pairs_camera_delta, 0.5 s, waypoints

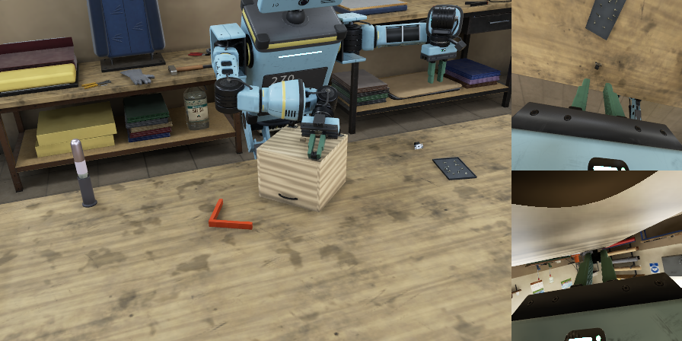R 174 -52 1500, -24 82 -52, 95 10 -28, 15. L 626 -320 1768, 4 88 47, -95 18 -25, 27. Base. Camera 1622, -5 -88 -47

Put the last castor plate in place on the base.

R: position x=+0 y=+1 z=+2 rotation rx=+0.6 ry=+0.2 rz=-0.4 grip=+15 | L: position x=+0 y=+0 z=+0 | base forward=+0 left=+1 turn_left=+0.0
